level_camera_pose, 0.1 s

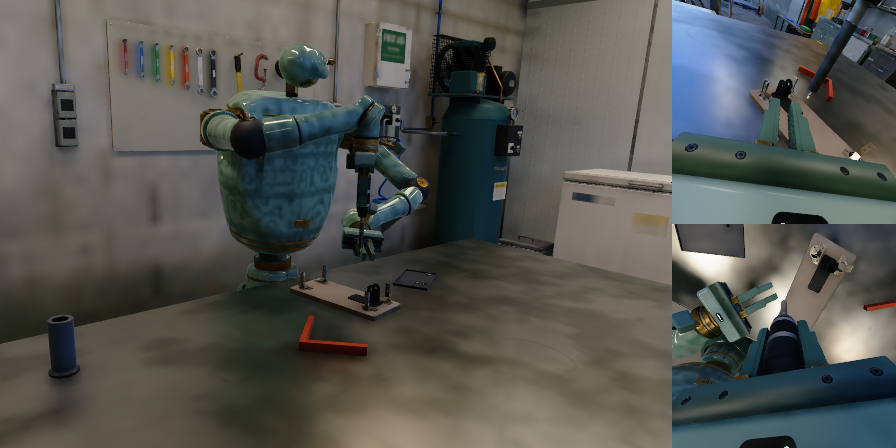R 75 201 1237, 0 100 0, -5 0 -100, 33. L 97 351 1262, 12 19 -97, -98 -11 -14, 12. Base. Camera 447, 1 21 98, 100 -4 0
R519550559500600500495500400033 L524588565512519403402489486012 B500500500

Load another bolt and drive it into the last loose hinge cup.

R510552561500600500495500400000 L527588569512526404409465479012
